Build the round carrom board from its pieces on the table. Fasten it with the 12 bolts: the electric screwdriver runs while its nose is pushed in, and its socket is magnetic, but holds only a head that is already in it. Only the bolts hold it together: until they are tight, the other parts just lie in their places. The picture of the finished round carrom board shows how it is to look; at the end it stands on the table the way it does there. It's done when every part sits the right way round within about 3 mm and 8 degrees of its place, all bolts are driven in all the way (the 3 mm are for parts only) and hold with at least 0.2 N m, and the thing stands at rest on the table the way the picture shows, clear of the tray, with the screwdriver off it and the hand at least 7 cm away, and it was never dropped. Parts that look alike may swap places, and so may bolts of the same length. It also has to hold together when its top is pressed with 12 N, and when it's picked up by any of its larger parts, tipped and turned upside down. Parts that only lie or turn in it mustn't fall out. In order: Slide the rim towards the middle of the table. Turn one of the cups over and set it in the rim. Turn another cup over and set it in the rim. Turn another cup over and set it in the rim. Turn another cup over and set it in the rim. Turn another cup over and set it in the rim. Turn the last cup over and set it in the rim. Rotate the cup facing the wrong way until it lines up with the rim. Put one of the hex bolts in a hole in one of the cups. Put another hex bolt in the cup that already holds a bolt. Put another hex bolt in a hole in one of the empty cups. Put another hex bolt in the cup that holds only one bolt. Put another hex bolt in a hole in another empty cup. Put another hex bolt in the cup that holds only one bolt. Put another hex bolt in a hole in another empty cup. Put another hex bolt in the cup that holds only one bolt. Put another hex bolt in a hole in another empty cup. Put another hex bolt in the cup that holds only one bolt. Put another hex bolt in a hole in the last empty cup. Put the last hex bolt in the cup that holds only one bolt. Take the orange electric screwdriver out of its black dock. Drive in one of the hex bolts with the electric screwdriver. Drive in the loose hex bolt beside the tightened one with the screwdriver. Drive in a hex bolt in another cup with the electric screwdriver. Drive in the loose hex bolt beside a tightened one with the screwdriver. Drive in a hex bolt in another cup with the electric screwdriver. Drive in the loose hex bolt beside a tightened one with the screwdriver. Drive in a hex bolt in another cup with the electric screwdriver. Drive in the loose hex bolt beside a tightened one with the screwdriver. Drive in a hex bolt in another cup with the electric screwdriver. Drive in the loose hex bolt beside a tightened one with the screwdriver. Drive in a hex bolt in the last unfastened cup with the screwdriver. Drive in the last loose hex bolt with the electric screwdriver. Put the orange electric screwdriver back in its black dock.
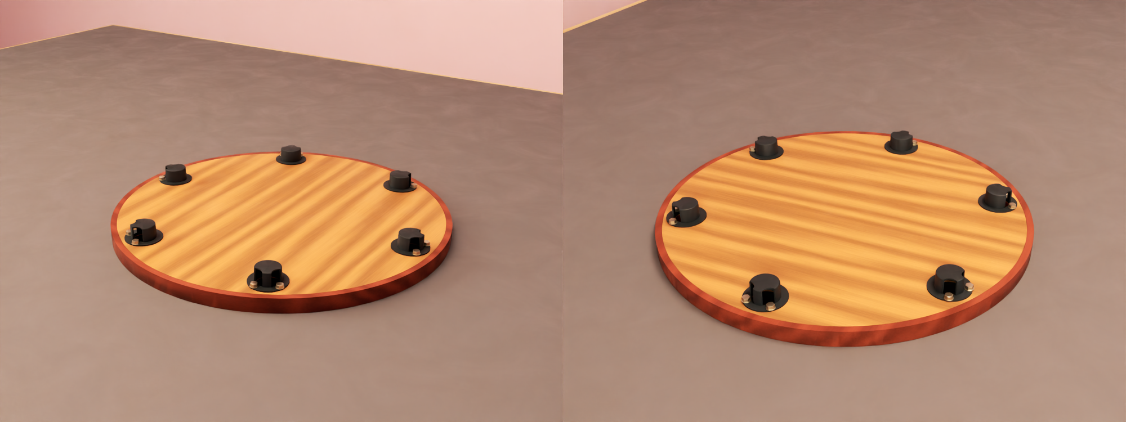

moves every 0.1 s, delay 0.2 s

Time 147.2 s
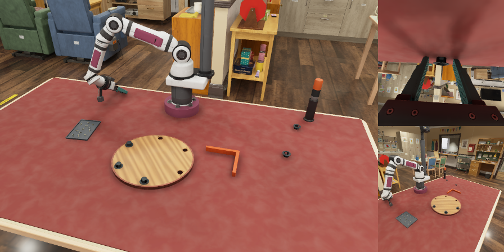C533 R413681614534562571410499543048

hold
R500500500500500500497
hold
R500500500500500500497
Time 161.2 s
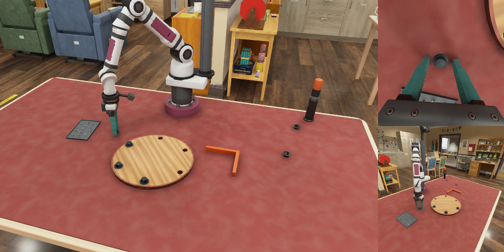C533 R424682516500600499507499400044

R500500500500500500494
R500500500500500500494
R500500501500500500494
R500500500500500500494
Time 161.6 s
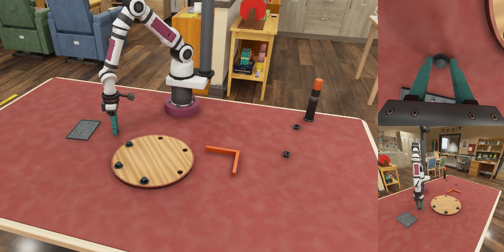C533 R424682516500600499507499400032

R500500500500500500494
R500500500500500500494
R500500500500500500494
hold
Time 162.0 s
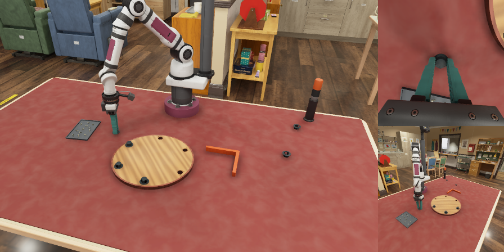C533 R424682516500600499507499400021

hold
R500500500500500500494
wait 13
R500499500
R499496500
R500489500
R502479500500502500500
R506474498501505500500
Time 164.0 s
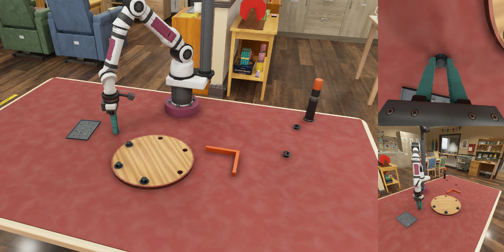C533 R424682516500600499507499400021

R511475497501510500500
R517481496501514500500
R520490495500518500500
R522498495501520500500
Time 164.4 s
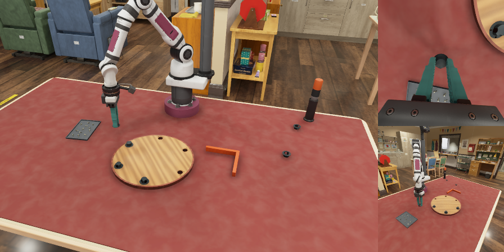C533 R426672516500600500499500400021

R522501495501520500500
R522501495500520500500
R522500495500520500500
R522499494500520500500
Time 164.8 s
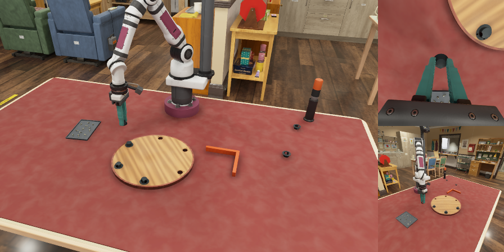C533 R436670513498600501469501405021

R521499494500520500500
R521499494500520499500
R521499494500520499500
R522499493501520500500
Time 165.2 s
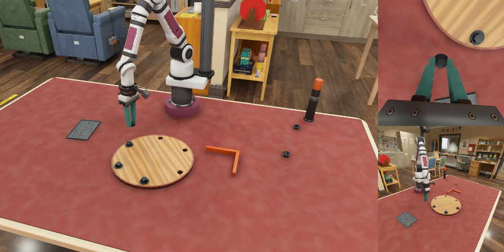C533 R444670511498600502443500418022

R522500493501520500500
R522500494500520500500
R522500494500521500500
R522501494500521500500
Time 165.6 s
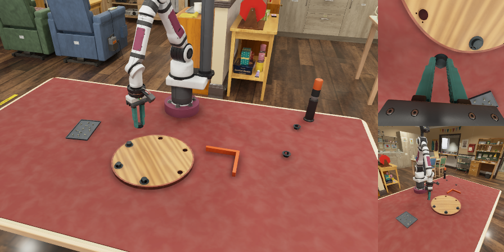C533 R453669508498600504422501437021

R522501493500520500500
R522500493500520500500
R522500494500520499500
R521501494500519499500
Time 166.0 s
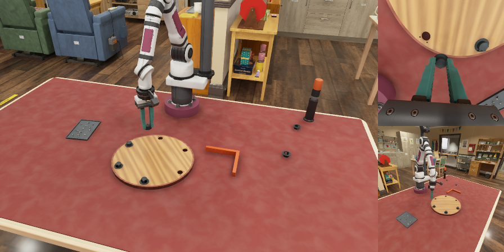C533 R463670506498600505407500463021

R520504494501518500500
R517508496501516500500
R512515498500511499500
R507518499499506499500
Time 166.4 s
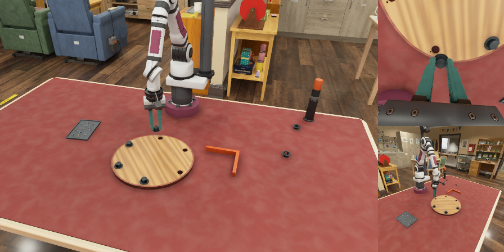C533 R471671503499600507401499489021

R503515499
R500510499
hold
R500501500
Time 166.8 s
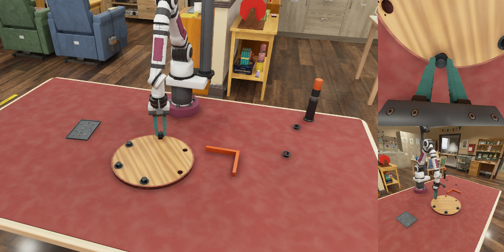C533 R474677503500600506400500497021

hold
hold
hold
hold
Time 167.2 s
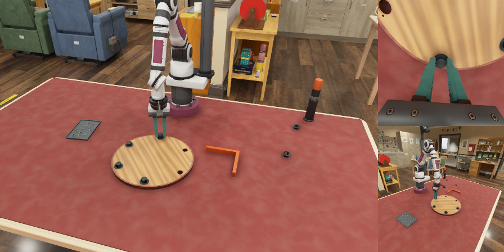C533 R474678503500600506400500497021

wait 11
R500502500501501500500
R500504499
R499504499
R499503499
hold
R499502499
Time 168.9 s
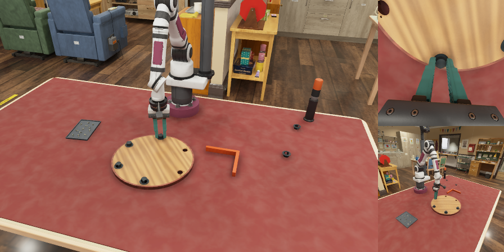C533 R474679503500600507400500498021

R499502498499500501500
R499502498498500501500
R499502498497500501500
R500502498496500501500
